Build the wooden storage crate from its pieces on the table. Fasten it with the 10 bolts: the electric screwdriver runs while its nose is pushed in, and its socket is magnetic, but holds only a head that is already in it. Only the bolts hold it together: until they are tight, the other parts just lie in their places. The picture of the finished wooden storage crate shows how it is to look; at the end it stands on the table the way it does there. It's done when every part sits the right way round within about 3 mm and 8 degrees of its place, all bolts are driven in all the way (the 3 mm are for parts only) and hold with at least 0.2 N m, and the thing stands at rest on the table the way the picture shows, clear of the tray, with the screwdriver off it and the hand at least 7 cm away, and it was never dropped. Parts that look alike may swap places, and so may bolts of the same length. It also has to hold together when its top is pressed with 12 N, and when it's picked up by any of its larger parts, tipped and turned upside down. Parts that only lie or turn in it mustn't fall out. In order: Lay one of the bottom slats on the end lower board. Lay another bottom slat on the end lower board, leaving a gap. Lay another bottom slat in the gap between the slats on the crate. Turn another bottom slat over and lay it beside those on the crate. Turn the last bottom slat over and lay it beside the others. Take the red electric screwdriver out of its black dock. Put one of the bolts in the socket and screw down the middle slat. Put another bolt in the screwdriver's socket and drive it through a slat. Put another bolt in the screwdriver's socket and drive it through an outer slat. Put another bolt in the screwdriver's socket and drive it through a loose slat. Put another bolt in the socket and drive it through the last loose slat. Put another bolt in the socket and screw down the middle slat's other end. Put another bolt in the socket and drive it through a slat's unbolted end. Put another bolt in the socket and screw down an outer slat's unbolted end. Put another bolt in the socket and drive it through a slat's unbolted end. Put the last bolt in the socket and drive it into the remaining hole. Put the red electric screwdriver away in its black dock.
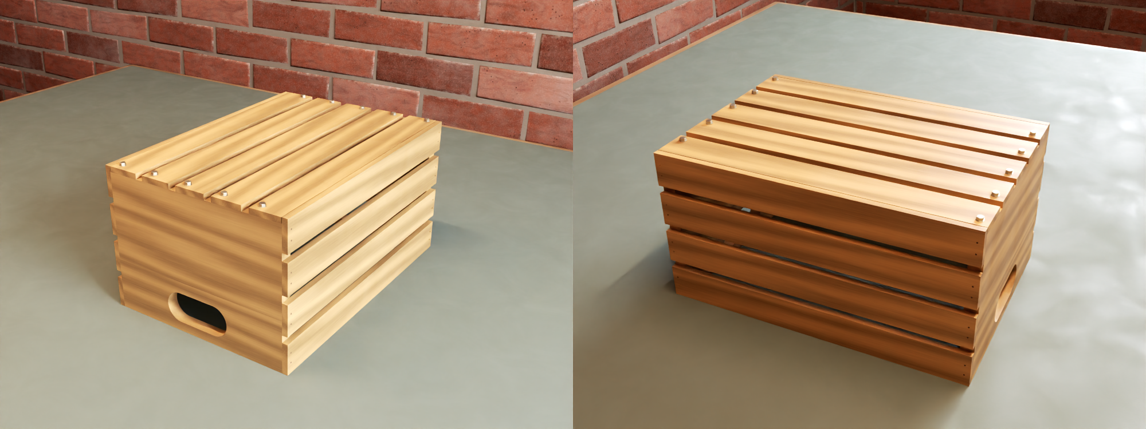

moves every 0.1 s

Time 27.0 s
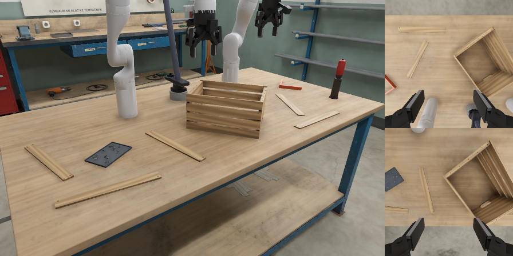C526 R508552510500600501582499557086e434461534 L579543563500600500418500443085e584462641

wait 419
R499500500
R494502496
R486505492500499500500
R478513488500498500500
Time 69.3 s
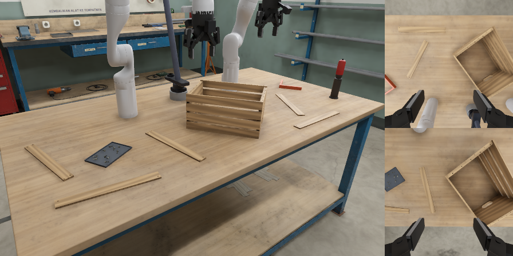C526 R505553508500600501582499557086e432461535 L579543563500600500418500443085e584462641

R472522487500498500500
R469532486500497500500
R469537487500497500470
R470541489500497500500
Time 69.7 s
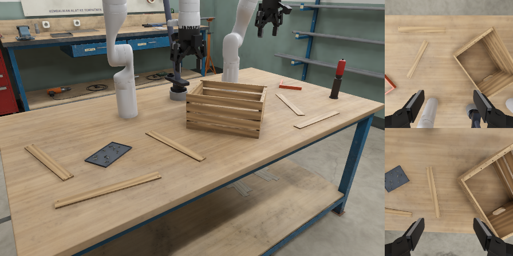C526 R492566502500600502579499561086e427460536 L579543563500600500418500443085e584462641

R471542490500497499500
R473543491500497499500
R474543491499497500500
R475544491499496500500
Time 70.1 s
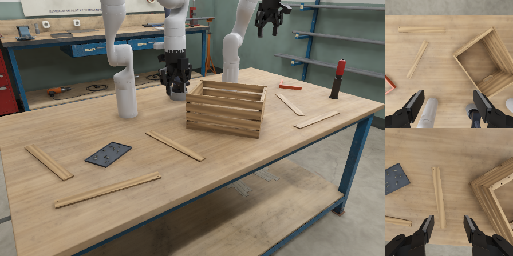C526 R482582499500600502577499564056e426461532 L579543563500600500418500443085e584462641

R477543492500497500500
R478541494500497500500
R480537496499497500500e498510474
R483533496499498500500
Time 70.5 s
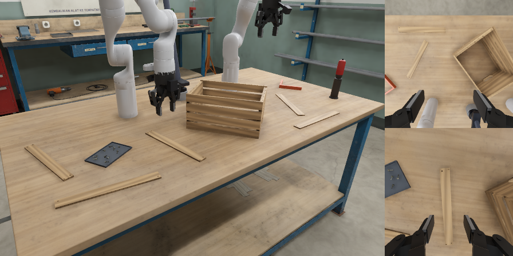C526 R471602496500600502573499568056e425465521 L579543563500600500418500443085e584462641

R487530497499498500500e497512473
R490526497499498500500
R494522498
R497516499500499500500
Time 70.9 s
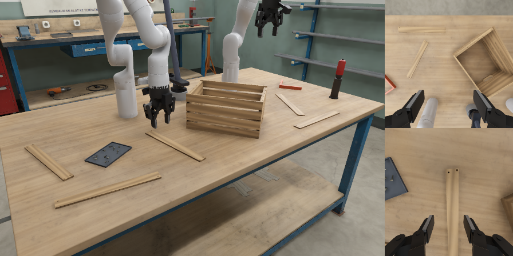C526 R467614494500600501572499570056e426470511 L579543563500600500418500443085e584462641

R498512500
R500506500
hold
hold
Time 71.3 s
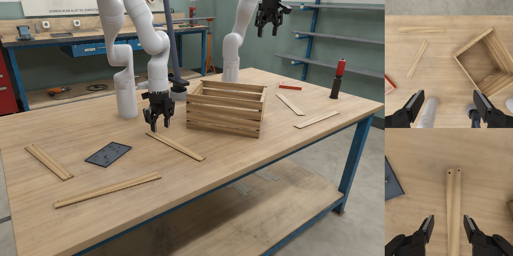C526 R466617495500600502571499570056e427471508 L579543563500600500418500443085e584462641

hold
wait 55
R500503500500500500492
R503510501
R506518503500499500500
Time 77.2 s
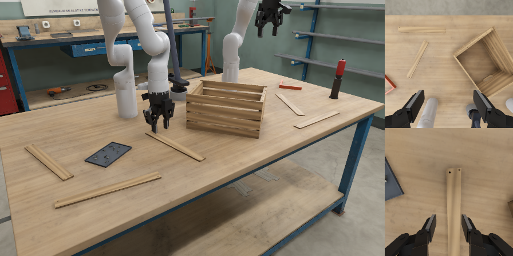C526 R466619494500600502571499570048e429472507 L579543563500600500418500443085e584462641

R507521505
R506520504499499500500
R504515503
R501511501500499500500
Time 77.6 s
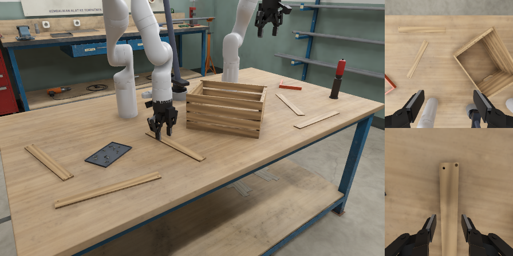C526 R469627496500600501570499571048e437477503 L579543563500600500418500443085e584462641

R499507500
R500504500
R500502500
hold
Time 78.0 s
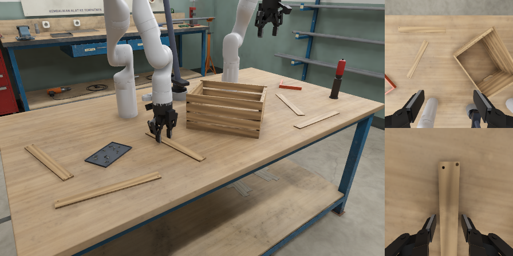C526 R469629496500600502570499572048e439478501 L579543563500600500418500443085e584462641

hold
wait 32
R500500500500500500460
R500500500500500500460
R500500500500500500460
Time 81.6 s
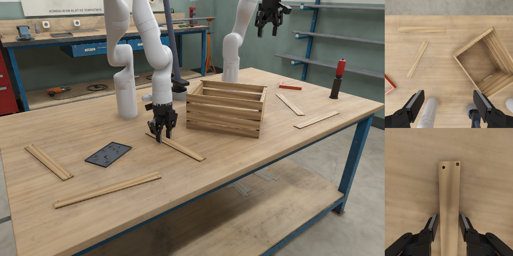C526 R469629496500600501570499571033e439478501 L579543563500600500418500443085e584462641

R500500500500500500467
hold
hold
hold
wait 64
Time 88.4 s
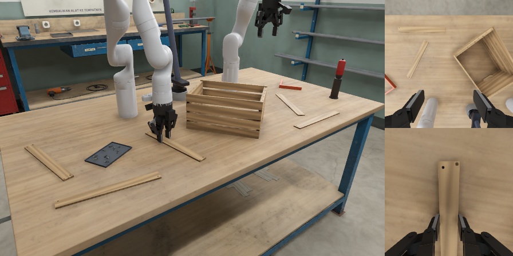C526 R469630496500600501570499572033e439478501 L579543563500600500418500443085e584462641

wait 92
R500497500 L503500496
R500493500 L508501491
R499487500 L508505479
R499484500 L503510466
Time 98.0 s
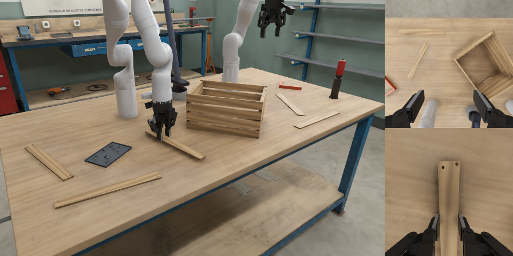C526 R469627496500600501570499572033e436476503 L581543558500600500418500443085e588464637

R501479499502506498500 L495515457
R504474499505515495500 L486521456
R506472497508522492500 L475526466499500501500
R507475498511526491500 L467530482499500503470
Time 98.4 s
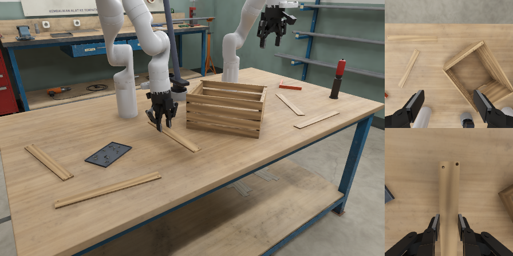C526 R470616496506600506582491557033e424472507 L576552542499600501418499443085e593471618

R508477498513530491500 L469525494497501509500
R508478498515531491500 L477516500495501517500
R509477497516531492500 L487508503493499522500
R511477497518532493500e476504498 L488505504492500525500
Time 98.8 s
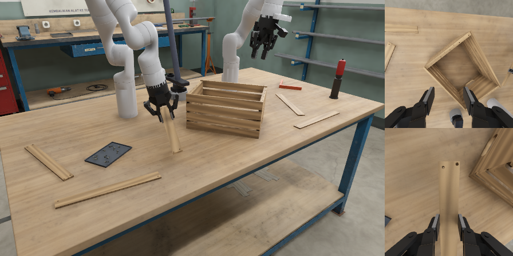C526 R473606495523595519596474513033e410472508 L565560541478598496420480443056e600473620

R513477497520531494500 L489503503491500525500
R514477497521530495500 L490504503490499524500
R515478498522530496500 L489503503488499523500
R516479498523529497500 L489503504487498523500
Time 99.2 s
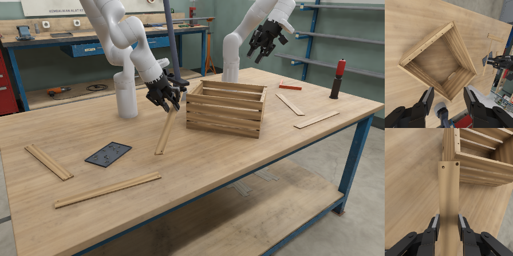C526 R479596494541586531588472462033e404473507 L560562542448583483433447449055e617480631

R516480498525528498500 L489503504487498523500
R517479497526527499500 L489503504486498522500e556549528
R518479498527525499500 L490503503484497521500e561566527
R518480498528524500500 L490502502483497521500e561582526
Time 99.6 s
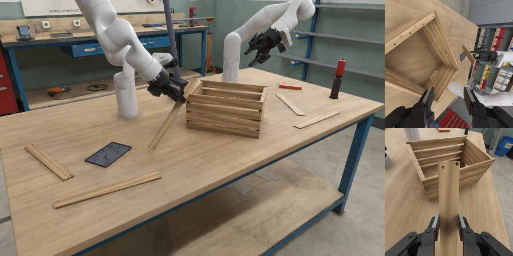C526 R486587493556572541565492425033e401477502 L556564543426559467455420460055e639499642

R519481499529522501500 L490500501484496519500e553589522
R519481499530521502500 L491499501485496517500e541590517
R520481500531520503500 L492499501485496515500e531589513
R520481499531518503500 L493501500485496514500e522590510
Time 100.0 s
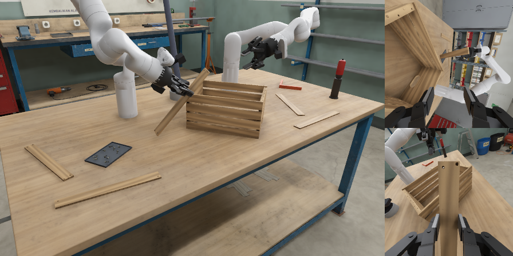C526 R494578492568554548538530412033e401482496 L552564543417530453478405478055e658536648

R521482500531516503500 L493501499486496513500e513586506
R520483500531515504500 L493501499488496511500e505580503
R521484502532513505500 L492501498490496509500
R523485503533511505500 L491501497491497507500
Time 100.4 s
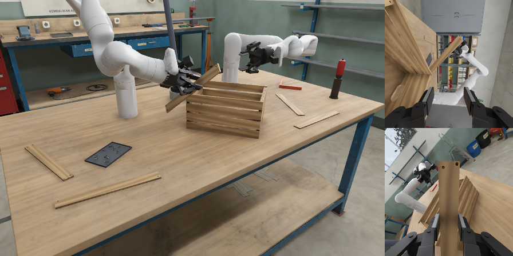C526 R502572492576537553519565426033e404487489 L549565542416509446494400493055e661569649

R523486503534509505500 L494501498494498505500
R524486504534508505500 L497501500
R525487504534507505500
R528488506534505505500
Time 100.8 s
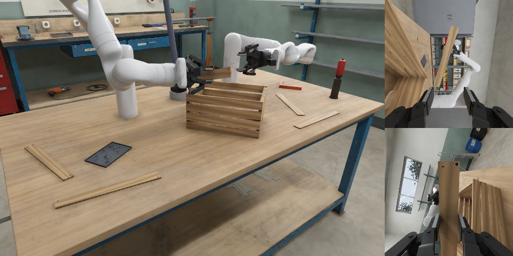C526 R513565493582513556504596472033e408496481 L547565541417500444500400500055e660578649

R535489509528503504500
R543489514517501502500
R547492518507500501500
R545496518
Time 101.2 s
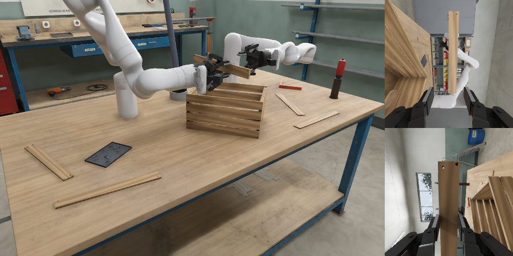C526 R530561498582500557500600500033e419502475 L547565541417500444500400500055e660577649

R539500518
R534504518
R529506518
R524506516
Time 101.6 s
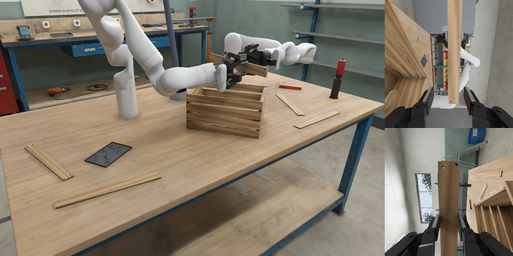C526 R546562506582500557500600501033e430504474 L547565541417500444500400500055e660577649

R519505513
R515505511
R509503507
R503502502
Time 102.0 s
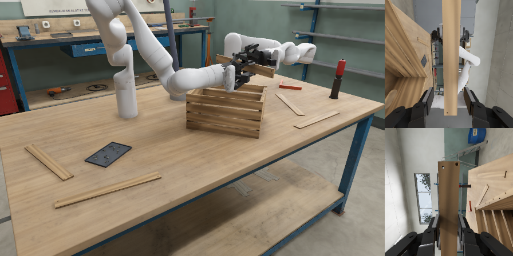C526 R552564510582500557500600500033e435506473 L547565541417500444500400500055e660577649

hold
R500500500
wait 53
L500500499500500500492
L496498494500499500500
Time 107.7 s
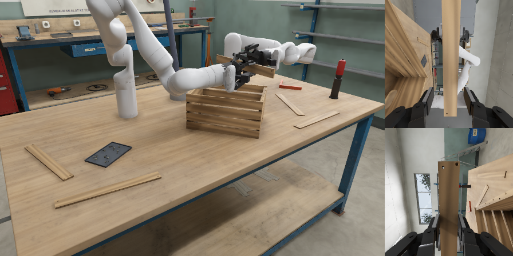C526 R552564510582500557500600500033e435506473 L547565541417500444500400500055e660577649

L491496488499498500500
L490497489
L494499494
L496500497
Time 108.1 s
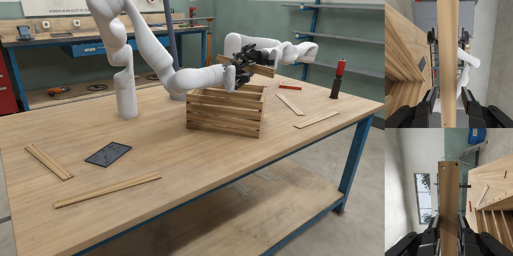C526 R552564510582500557500600500033e435506473 L543564537418500442500400501048e660575643

L495500497
L495500497
L497500497
hold
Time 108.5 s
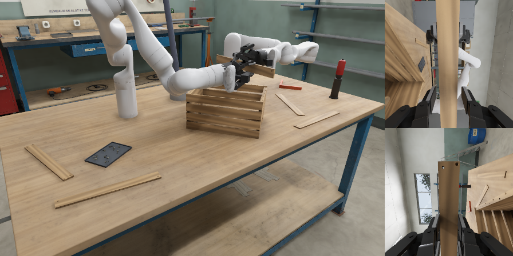C526 R552564510582500557500600500033e435506473 L541564536418500442500400501048e659574640

hold
L500499500
hold
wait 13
L499501500
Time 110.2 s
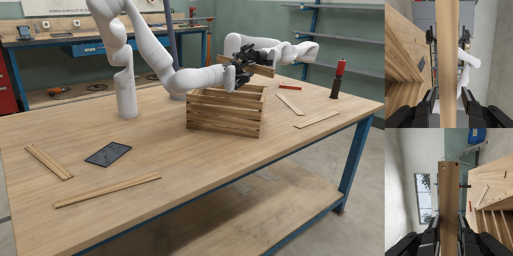C526 R552564510582500557500600500033e435506473 L541564536418500442500400501047e659574640

hold
hold
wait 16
L500500500500500500460
L500500500500500500460
